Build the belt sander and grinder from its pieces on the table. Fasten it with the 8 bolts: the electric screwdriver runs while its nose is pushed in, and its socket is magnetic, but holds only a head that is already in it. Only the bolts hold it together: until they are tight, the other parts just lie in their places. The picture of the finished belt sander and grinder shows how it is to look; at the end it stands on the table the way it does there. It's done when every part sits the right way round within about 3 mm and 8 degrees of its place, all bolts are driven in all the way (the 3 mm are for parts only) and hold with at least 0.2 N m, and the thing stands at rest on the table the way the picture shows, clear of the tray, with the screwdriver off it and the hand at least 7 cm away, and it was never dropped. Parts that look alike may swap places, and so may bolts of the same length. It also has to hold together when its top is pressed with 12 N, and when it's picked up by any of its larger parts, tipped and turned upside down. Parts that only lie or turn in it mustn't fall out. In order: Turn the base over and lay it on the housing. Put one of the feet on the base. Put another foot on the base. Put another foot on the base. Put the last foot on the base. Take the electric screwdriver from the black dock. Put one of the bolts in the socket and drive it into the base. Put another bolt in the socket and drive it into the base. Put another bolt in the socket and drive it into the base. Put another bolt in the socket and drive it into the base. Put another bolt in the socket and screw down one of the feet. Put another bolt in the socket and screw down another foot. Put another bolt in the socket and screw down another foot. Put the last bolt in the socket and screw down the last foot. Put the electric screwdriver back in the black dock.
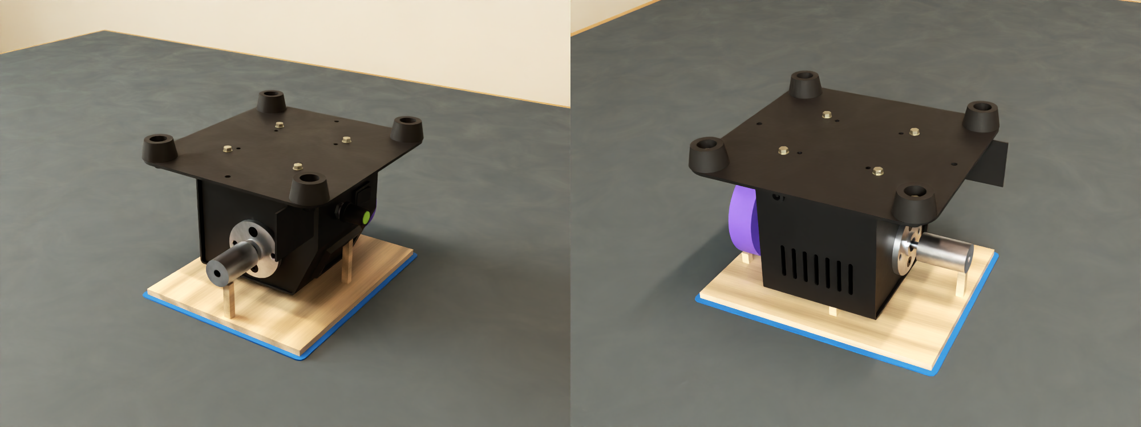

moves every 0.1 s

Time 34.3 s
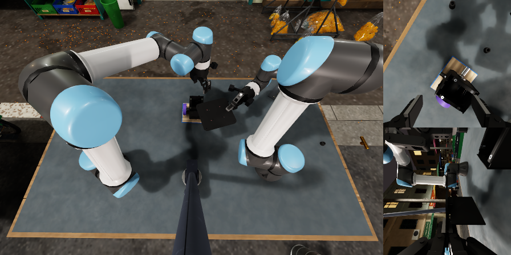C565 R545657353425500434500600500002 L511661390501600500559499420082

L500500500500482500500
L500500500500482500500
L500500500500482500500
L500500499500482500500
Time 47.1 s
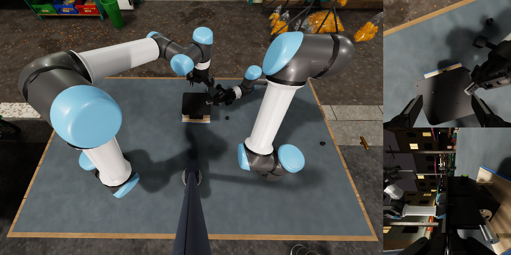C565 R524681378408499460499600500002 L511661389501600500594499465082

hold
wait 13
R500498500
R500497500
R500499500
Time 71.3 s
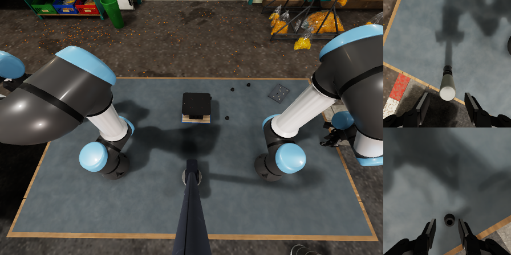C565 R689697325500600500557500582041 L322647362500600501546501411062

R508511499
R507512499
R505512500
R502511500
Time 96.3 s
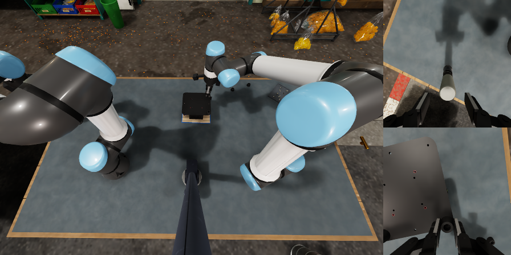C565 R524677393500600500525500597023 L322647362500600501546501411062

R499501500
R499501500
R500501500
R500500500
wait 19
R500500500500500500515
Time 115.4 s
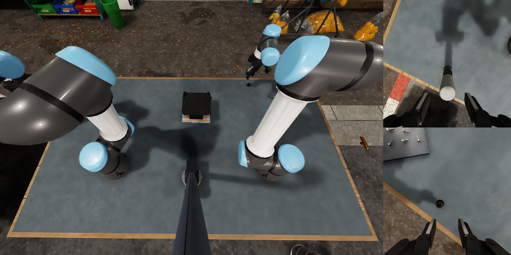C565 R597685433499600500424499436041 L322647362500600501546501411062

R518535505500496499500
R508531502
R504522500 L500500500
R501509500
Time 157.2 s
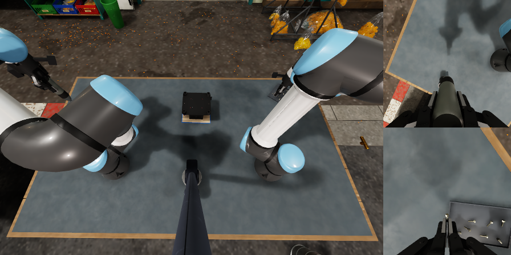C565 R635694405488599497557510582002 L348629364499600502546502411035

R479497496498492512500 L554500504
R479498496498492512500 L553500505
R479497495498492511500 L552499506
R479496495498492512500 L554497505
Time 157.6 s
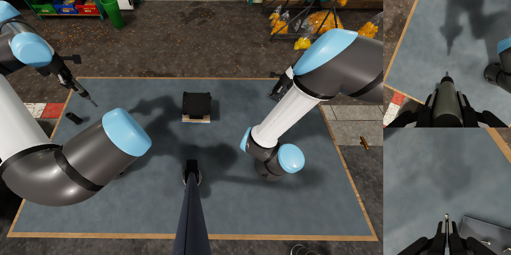C565 R626693403472596491544521587002 L372629366499600502546502411035

R479496495498493512500 L553497505
R479498495498493512500 L551498505
R480498494498493512500 L550500506
R480497494499492512500 L551501506
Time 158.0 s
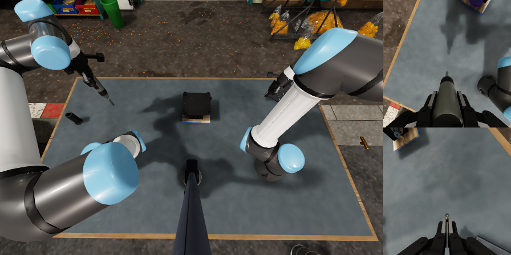C565 R617692400457589485530529591002 L394629369499600502546502411035

R479496495500492512500 L552500506
R478496496500493512500 L552498505
R478496497500494513500 L553497505
R479497497500494513500 L552498505
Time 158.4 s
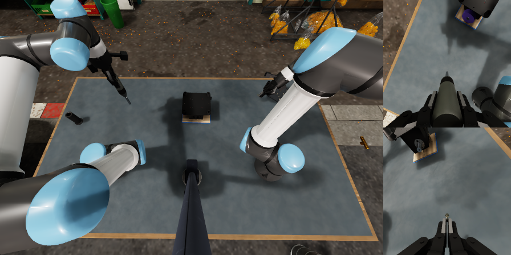C565 R607690399444581480515533593002 L417629370499600502546502411035

R479497497500494513500 L553500504
R479497496501494513500 L553500505
R479497495501494513500 L554499506
R480497495501494513500 L554499507500500498500
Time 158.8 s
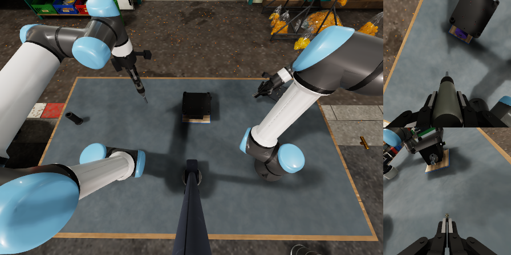C565 R599689397433571476502533594002 L437629372499600501546502411035

R480497495501494513500 L554499508
R480497495502495513500 L553501508
R480496496502496513500 L553501509
R480496496502496513500 L551501509
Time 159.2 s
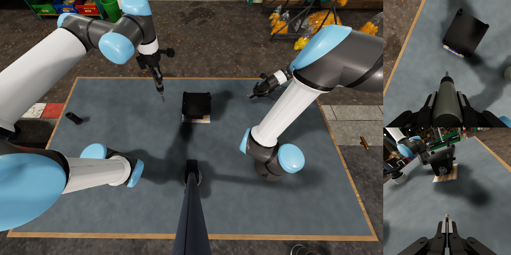C565 R590687395423558473488529595002 L460629375500600501546501411035

R480496495502495513500 L551500509
R480496495502496513500 L552500509
R480497495502496514500 L554499508
R479496496502497514500 L555499507
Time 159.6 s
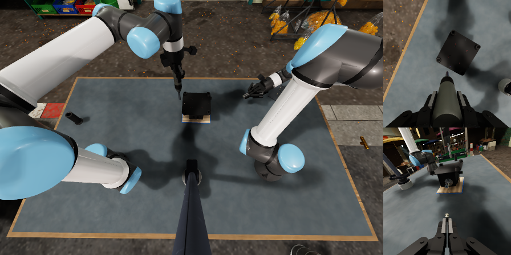C565 R581685393415542469476522595002 L486629378500600501546501411035

R479496496503497514500 L557499507
R480496496503497513500 L556499508
R479497496503497513500 L555498509
R479496497503498514500 L554498509
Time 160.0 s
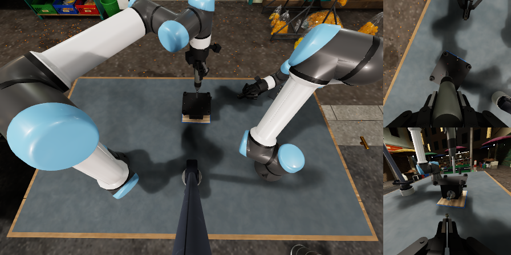C565 R571683391410526466468512594002 L509628381500600501546501411035

R481496497503498513500 L553498508
R482496497503498512500 L554498508
R484497497502498511500 L552498507501500499500
R488498497501498509500 L551498507
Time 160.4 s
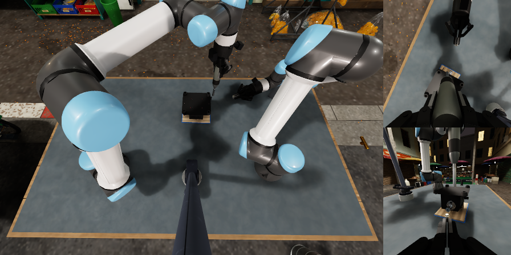C565 R564682390407512464464502593002 L532628384500600502546501411035

R492499497501499506500 L550499506
R497499499 L550500506
L545501505
L540501504
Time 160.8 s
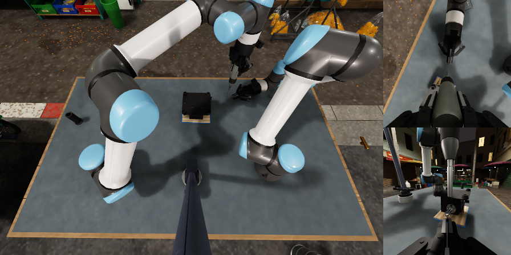C565 R562681389407509464464500593002 L553628386501600502546501411035

L529503503
L515506502500500499500
L505505502
R500500500
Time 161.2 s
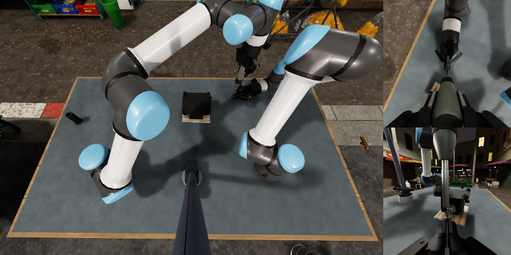C565 R562681389407509464464500593002 L559630387502600502546501411035

L500499500
hold
hold
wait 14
L500499500500494500500
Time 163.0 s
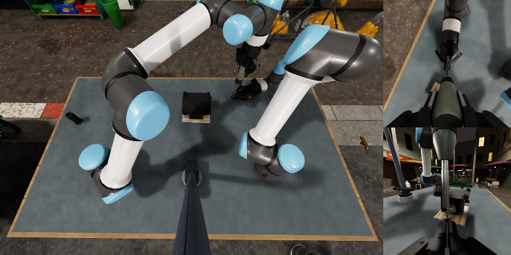C565 R562682389407509464464500593002 L559630387502600502547501412035

L500499500500485500500
L500500500500474500500
L501500500500463500500
L501500500500456500500
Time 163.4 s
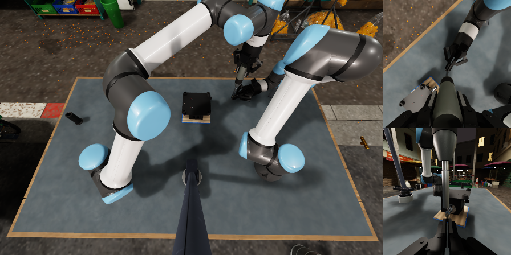C565 R562682389407509464464500593002 L559630387501600502581501441035

L501499500500453500500
L501499501500451500500
L502499501500450500500
L502500501500450500500
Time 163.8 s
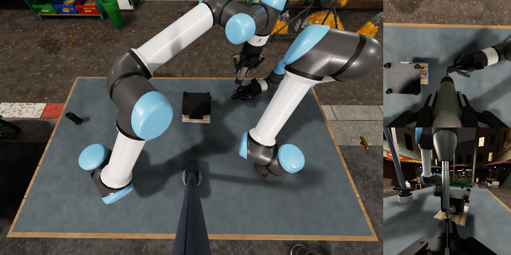C565 R562682389407509464464500593002 L560630387499600501599501511035

L501501500500450500500
L501501501500452500500
L501500501500456499500
L500500501500464500500
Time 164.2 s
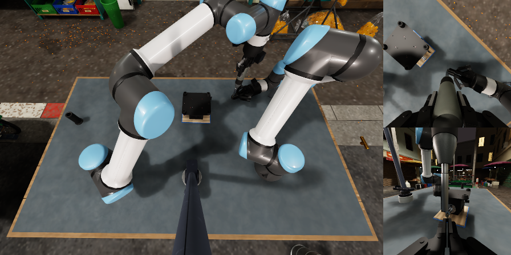C565 R562681389407509464464500593002 L560631388499600500570501572035

L500499501500473500500
L500499500500484500500
hold
hold
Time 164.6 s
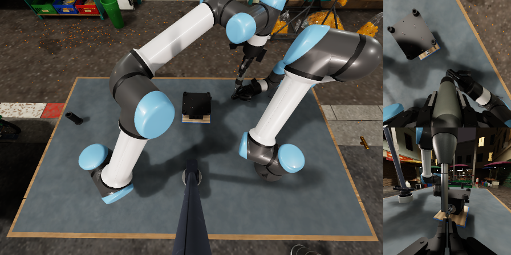C565 R562681389407509464464500593002 L560631388499600499554501584035

hold
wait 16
L499501501
L498504502
L499505501
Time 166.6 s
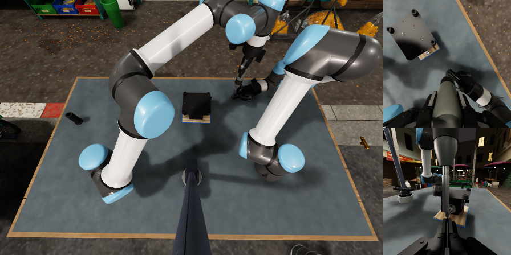C565 R562682389407509464464500593002 L560633388499600499554501584035

L500503500
L499502499
L498501500
R500499500 L499501499
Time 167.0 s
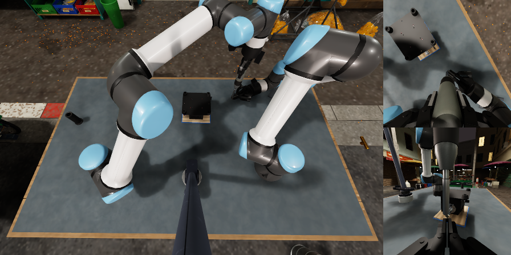C565 R562682389407509464464500593002 L560634388499600499554501584035

hold
L502501499
R500499500500500501500 L503501500
L504501501500499500500
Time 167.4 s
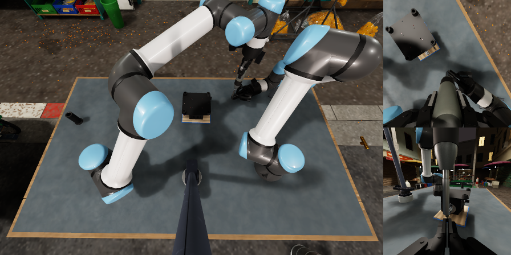C565 R562682389407509464464500593002 L560634388498600500554501584035

R500499500 L503501502
L501500503
L498500503
L497500501
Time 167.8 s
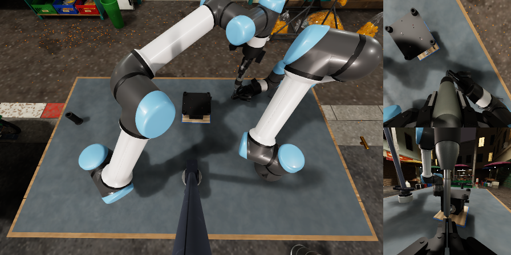C565 R562682389407509464464500593002 L560634389499600499554501584035

L497500499
L498500497
L500500497
L502500498
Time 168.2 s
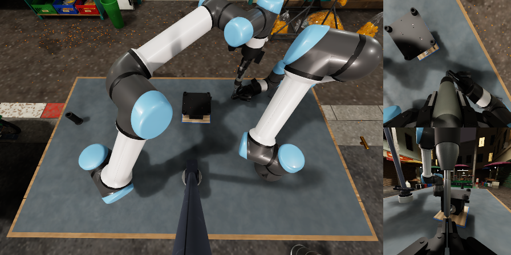C565 R562681389407509464463500593002 L560634388500600500553500584035

hold
hold
L500500500499502500500
L501500499499516500500
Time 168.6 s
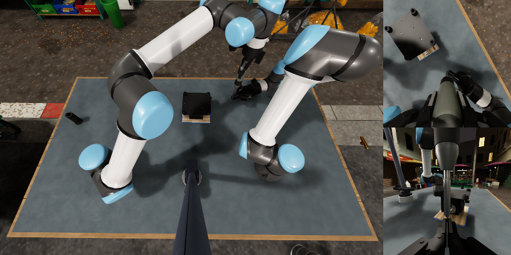C565 R562681389407509464464500593002 L560634388499600501554500584035

L501501499499534500500
L501501498499544500500
L500501499499546500500
L500500499499546500500
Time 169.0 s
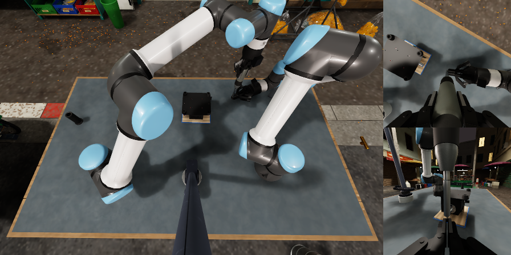C565 R562682389407509464463500593002 L560634388499600502592500539035

L500499499499546500500
L500499500499547500500
L500498500499547500500
L500498500499546500500
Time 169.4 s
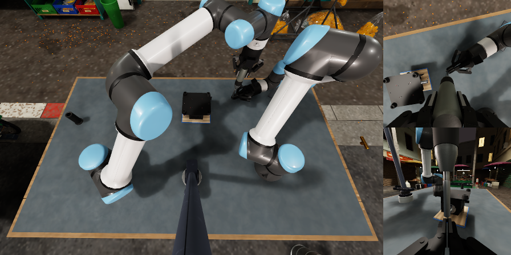C565 R562681389407508464464500593002 L560634388500600502596501470035

L500498499499545499500
L500499499499546499500
L500499500499545499500
L500499500499530499500
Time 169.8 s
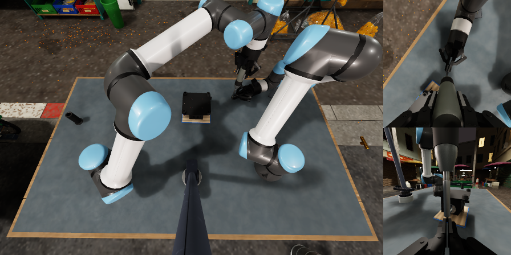C565 R562681389407508464464500593002 L560634388501600502555501417035

L500499501500512499500
hold
hold
L500499500500500499500
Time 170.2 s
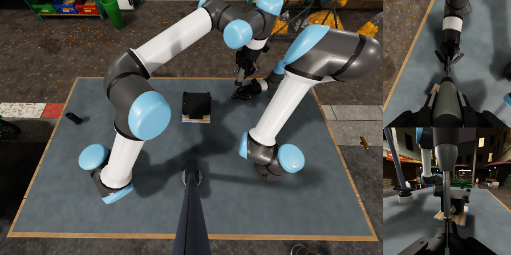C565 R562681389407508464464500593002 L560634388501600502546501411035

hold
hold
hold
hold
hold
hold
hold
hold
L500498500
hold
L500497500
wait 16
L500499500
R500501500500500500514 L500499501
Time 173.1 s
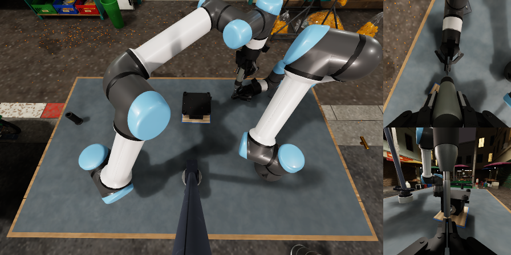C565 R562681389407508464464500593002 L560634388501600502546501411035

R500501500500500499503
hold
R500500500500500500500
hold
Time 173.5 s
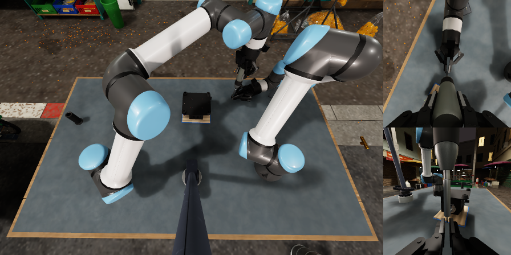C565 R562682389407509464464500593008 L560634388502600502546501411035

R504499501
R510499504
R519499508499500497500 L498498500
R527501510498501493500 L494495499
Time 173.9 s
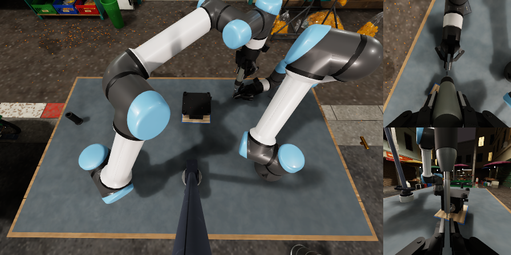C565 R567681391407510464464502593008 L559634388502600502546501411035

R532502511498502488500 L488493499
R532505512497503484500 L483493499
R531507512496503483500 L478494499
R531508512496503482500 L475495497
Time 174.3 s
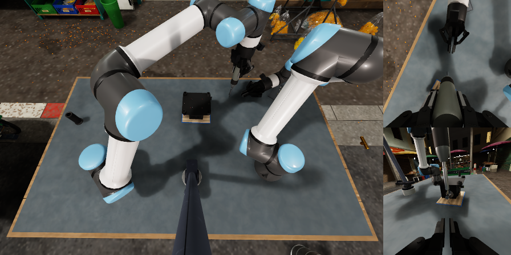C565 R581683396410527467469513594008 L552632388502600502546501411035

R532507511496504482500 L472495497
R532505511496504482500 L470495497
R533505511497505482500 L468496498
R531506512497505482500 L468496499
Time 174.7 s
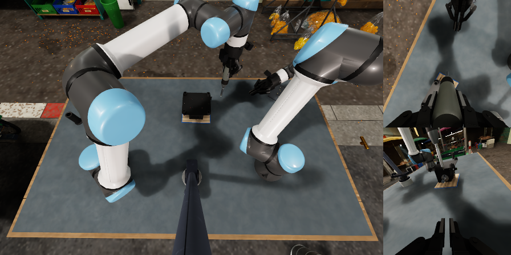C565 R595686401417548470480525595008 L540630386502600502546501411035

R529506513497506482500 L468496499
R529506514498506482500 L468495499
R529506514498506482500 L469495499
R530506513498507483500 L468495499
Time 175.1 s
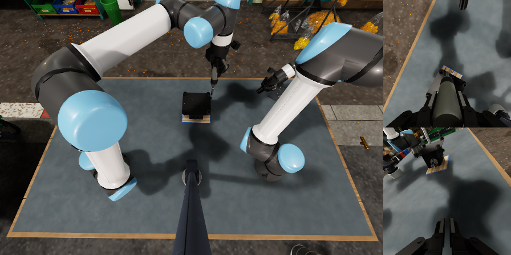C565 R608689407430566474496532595008 L526629386502600502546501411035

R531506513499508483500 L468495498
R531506512499508482500 L468496497
R531506511500508483500 L468497497
R531506512500509483500 L468497497
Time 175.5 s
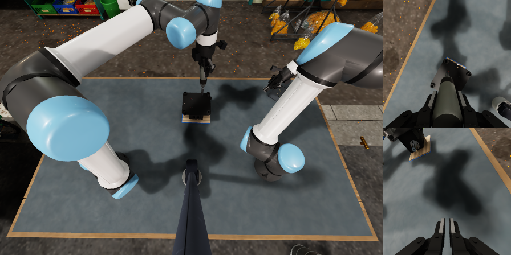C565 R622691412445581481516533593008 L512628385502600502546501411035

R531507512500509483500 L471496498
R531507513501509483500 L473496499
R531507512502510484500 L479498500
R532506512503510484500 L486502500499500500500
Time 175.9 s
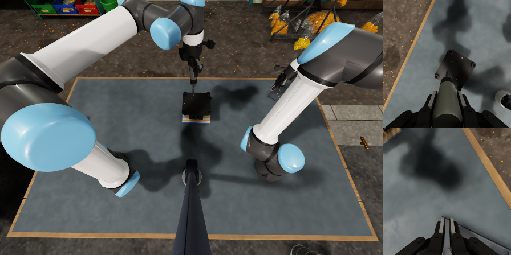C565 R635694417464592488536526590008 L500627384502600502546501411035

R532506513503510484500 L491505500
R532506514503510484500 L495505500
R531506513503510484500 L498505499
R530506511503510484500 L500506499
